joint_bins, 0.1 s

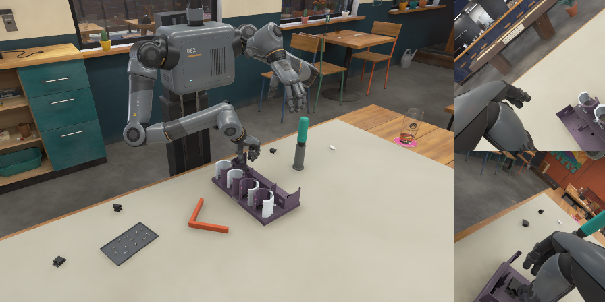R joints 11 25 -45 122 49 -80 -36, 363 29 73, 0 0 -100, -10 100 0, 26, tips 17 26 123, 25 68 125, 6 68 124, -13 40 67. L joints 47 43 -38 137 40 -112 71, 485 77 341, 0 0 -100, -100 0 0, 96, tips 17 13 122, 29 -106 123, 6 -107 125, -18 -107 121. Torso joints 678. Base. Camera 1192 -603 731, -72 47 -51, 55 84 -1

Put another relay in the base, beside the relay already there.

128 128 128 129 128 127 128 71 128 128 128 128 128 128 128 128 128 128 128 128 128 128 128 128 128 128 128 255 128 128 128 128 128 128 128 128 128 128 128 128 128 128 128 128
